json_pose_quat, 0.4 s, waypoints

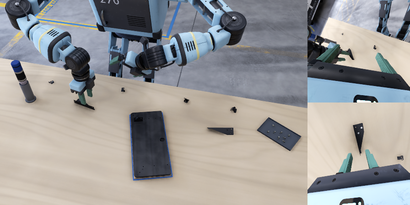R 478 -52 67, -1 0 -100, -98 18 1, 40. L 387 97 185, -30 -71 -64, -30 71 -64, 110. Base. Camera 1267 424 959, -67 -15 -72, -23 97 1
{"right": {"position": [0.478, -0.052, 0.067], "rotation": [0.003, 0.639, -0.769, -0.002], "gripper": 0.040}, "left": {"position": [0.387, 0.097, 0.185], "rotation": [0.201, 0.082, -0.902, 0.374], "gripper": 0.110}, "base": [0.000, 0.000, 0.000]}

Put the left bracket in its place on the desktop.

{"right": {"position": [0.478, -0.053, 0.063], "rotation": [0.002, 0.639, -0.769, -0.002]}, "left": {"position": [0.387, 0.097, 0.184]}}
